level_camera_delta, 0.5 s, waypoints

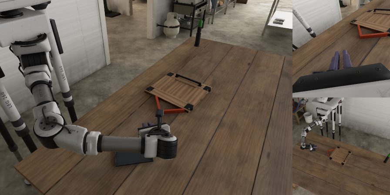R 5 588 589, -27 44 86, 95 0 30, 12. Base. Camera 672, 0 60 80, 100 0 0

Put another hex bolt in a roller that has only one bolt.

R500500500 B500436499
